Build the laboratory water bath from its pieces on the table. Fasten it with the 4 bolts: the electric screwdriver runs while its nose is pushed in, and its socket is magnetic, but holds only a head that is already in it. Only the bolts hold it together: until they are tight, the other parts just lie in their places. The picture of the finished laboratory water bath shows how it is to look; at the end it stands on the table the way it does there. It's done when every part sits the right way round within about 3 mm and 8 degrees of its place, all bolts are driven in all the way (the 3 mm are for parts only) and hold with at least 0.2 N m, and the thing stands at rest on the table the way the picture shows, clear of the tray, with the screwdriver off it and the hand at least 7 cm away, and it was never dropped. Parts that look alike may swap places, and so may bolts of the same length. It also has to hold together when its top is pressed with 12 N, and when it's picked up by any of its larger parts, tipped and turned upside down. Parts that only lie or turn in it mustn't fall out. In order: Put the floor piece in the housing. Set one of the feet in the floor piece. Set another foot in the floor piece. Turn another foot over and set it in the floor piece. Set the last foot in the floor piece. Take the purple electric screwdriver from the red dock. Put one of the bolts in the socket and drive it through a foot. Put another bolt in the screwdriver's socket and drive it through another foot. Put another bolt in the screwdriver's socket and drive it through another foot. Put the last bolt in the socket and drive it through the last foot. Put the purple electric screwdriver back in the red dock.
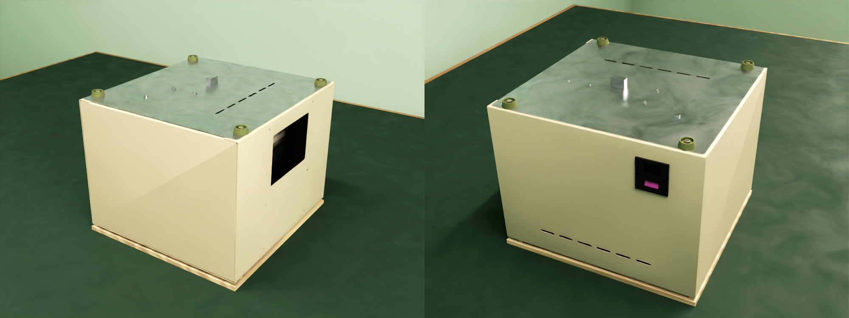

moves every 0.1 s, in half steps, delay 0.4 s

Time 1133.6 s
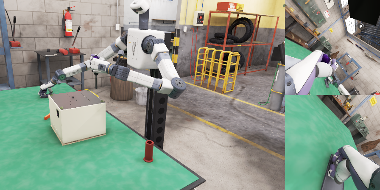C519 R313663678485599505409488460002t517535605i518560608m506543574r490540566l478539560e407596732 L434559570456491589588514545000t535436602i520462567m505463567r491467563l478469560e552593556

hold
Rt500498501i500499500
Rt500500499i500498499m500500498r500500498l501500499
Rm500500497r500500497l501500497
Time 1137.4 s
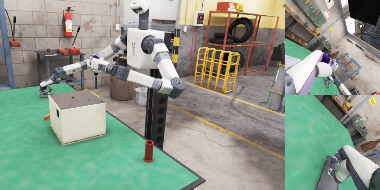C519 R313658679485599505409488460000t518538605i519552607m507544569r490541561l479540555e407595735 L433559570456491589588514545000t535436602i520462567m506463567r491467563l478469560e552593556

hold
hold
Lm499490492
hold
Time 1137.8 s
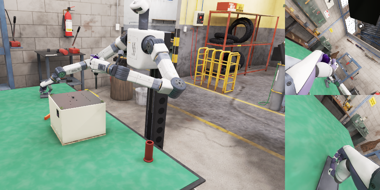C519 R313658679485599505409488460000t518538605i519551607m507543568r490541561l479540555e407595735 L433559570456491589588514545000t535436602i520462567m506463567r491467563l478469560e552593556

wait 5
Lr499489491
hold
hold
Lm500491492
hold
Rt499502499
hold
hold
hold
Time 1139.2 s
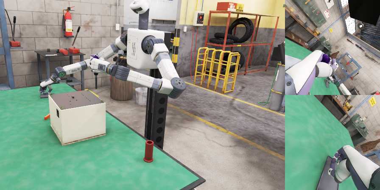C519 R313658679485599505409488460000t518538606i519552608m507543568r490541561l479540555e407595735 L433559570456491589588514545000t535436602i520462567m505463567r491467563l478469560e552593556

hold
hold
Ll501491488
hold
hold
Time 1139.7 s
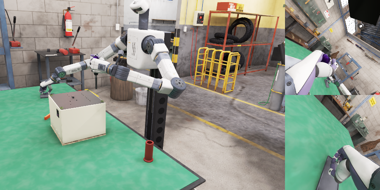C519 R313658679485599505409488460000t517539606i519552608m507543568r490541561l479540555e407595735 L433559570456491589588514545000t535436602i520462567m506463567r491467563l478469561e552593556

hold
Lm500491492
hold
hold
hold
hold
Ll500492489
hold
hold
Li501494491
hold
Ll500492488
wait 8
Lm500491491
hold
hold
Li500494491
hold
hold
Lr499490490
hold
R500496500500498500500t501502499
R502480499500488500500
R504464498500478500500
R507458497500468500500
R516462496502462499500
R524470495502460499500e491472536 Lm499491492
R529478492501458497500
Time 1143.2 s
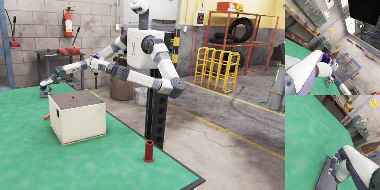C519 R313654678485599504412488453000t518539606i519552608m507543568r490541561l479540555e407593737 L433559570456491589588514545000t535436602i520462567m506463567r491467563l478469561e552593556

R535486490499458498500
R540492486499458498500
R541496485500458500500 Lr499489491
R542498487502458499500
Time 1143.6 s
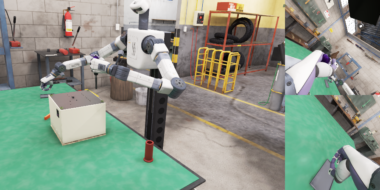C519 R317648677484599501428489431000t518539606i519552608m507543568r490541561l479540555e405588744 L433560570456491589588514545000t535436602i520462567m505463567r491467563l478469561e552593556

R542500487502460499500
R540500488502460499500 Lm500490492
R541500490502458499500
R542500487500458500500t500502499
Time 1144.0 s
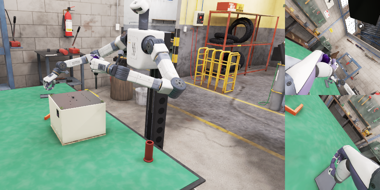C519 R325647674485599497451490414000t518539606i519552608m507543568r490541561l479540555e406587747 L433559570456491589588514545000t535436602i520462567m505463567r491467563l478469561e552593556

R542502487500458500500
R541502485502460499500
R542500487502460499500
R542500487502460499500 Li501494491m500491492
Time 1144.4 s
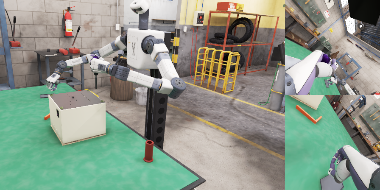C519 R334647671486599494477491403000t518539606i519552608m507543568r490541561l479540555e406587748 L433559570456491589588514545000t535436602i520462567m505463567r491467563l478469561e552593556

R540500488500458500500 Ll500492487
R540500486500458500500
R538500487502460499500
R538500487502460499500
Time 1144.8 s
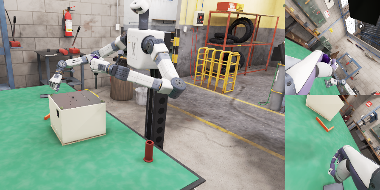C519 R342647668488599491505492400000t518539606i519552608m507543568r490541561l479540555e406588747 L433559570456491589588514545000t535436602i520462567m505463567r491467563l478469561e552593556

R540498486502458499500 Lr498490491
R541498485501458502500
R541500485501458502500e491494482
R542502487502460499500
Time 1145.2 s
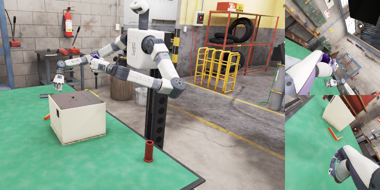C519 R350647665491599489532492406000t518539606i519552608m507543568r490541561l479540555e405588743 L433559570456491589588514545000t535436602i520462567m506463567r491467563l478469560e552593556

R540502488502460499500 Ll500492488
R542502487500460500500
R542500487501460502500
R540498488501460502500
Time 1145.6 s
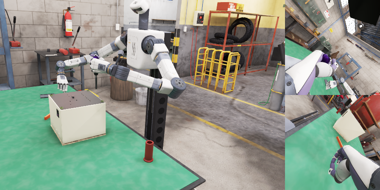C519 R358647663493599487556493417000t518539606i519552608m507543568r490541561l479540555e404588741 L433559570456491589588514545000t535436602i520462567m505463567r490467563l478469560e552593556

R540498488500458500500
R538500488500458500500
R537506489500460500500
R533510491501460502500
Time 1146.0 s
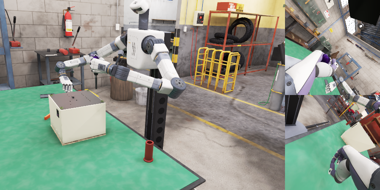C519 R367647660496599486579494438000t518539606i519552608m507543568r490541561l479540555e403588736 L433559570456491589588514545000t535436602i520462567m505463567r490467563l478469560e552593556

R531518491501460502500 Lr499489491
R527524491501458502500
R524534495500458500500
R517540495500460500500 Lm500491491
